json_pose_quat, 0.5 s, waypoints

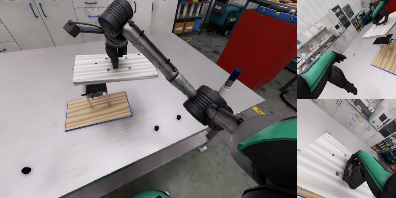R 582 -120 202, 1 -1 -100, 99 -14 1, 0, tips 17 38 106, 19 56 108, 7 45 63, -10 43 56, -22 42 51. L 559 269 252, 28 -19 -94, -77 54 -34, 96, tips 15 12 123, 21 -106 124, 4 -106 125, -13 -107 122, -28 -104 102. Base. Head -26 39. Camera 151 -37 491, 58 -34 -74, -43 -90 7
{"right": {"position": [0.582, -0.120, 0.202], "rotation": [0.008, 0.755, 0.656, 0.000], "gripper": 0.000, "thumb": [0.017, 0.038, 0.106], "index": [0.019, 0.056, 0.108], "middle": [0.007, 0.045, 0.063], "ring": [-0.010, 0.043, 0.056], "little": [-0.022, 0.042, 0.051]}, "left": {"position": [0.559, 0.269, 0.252], "rotation": [0.081, -0.456, 0.873, -0.153], "gripper": 0.096, "thumb": [0.015, 0.012, 0.123], "index": [0.021, -0.106, 0.124], "middle": [0.004, -0.106, 0.125], "ring": [-0.013, -0.107, 0.122], "little": [-0.028, -0.104, 0.102]}, "base": [0.000, 0.000, 0.000], "head": [-0.448, 0.682]}

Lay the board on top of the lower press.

{"right": {"position": [0.568, -0.034, 0.201], "rotation": [0.011, 0.742, 0.670, 0.005], "thumb": [0.018, 0.052, 0.098], "index": [0.022, 0.041, 0.095], "middle": [0.007, 0.045, 0.064], "ring": [-0.010, 0.043, 0.057], "little": [-0.021, 0.041, 0.052]}, "left": {"rotation": [0.081, -0.455, 0.873, -0.153]}}
